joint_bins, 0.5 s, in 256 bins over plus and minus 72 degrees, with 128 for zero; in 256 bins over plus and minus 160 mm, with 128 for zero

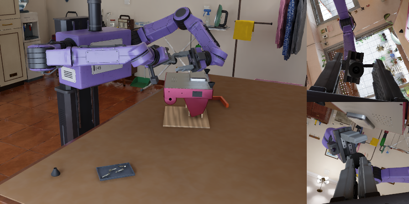R joints 103 47 82 96 4 -58 -90, 513 -11 303, -8 96 -26, -85 -20 -49, 9. L joints 125 30 34 84 72 -99 -31, 501 53 284, -36 -93 -1, 52 -18 -84, 50. Torso joints 644. Base. Camera 1325 -1069 587, -61 72 -33, 76 65 1

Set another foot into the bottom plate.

128 128 128 128 128 128 128 17 128 128 128 128 128 128 128 135 128 128 128 128
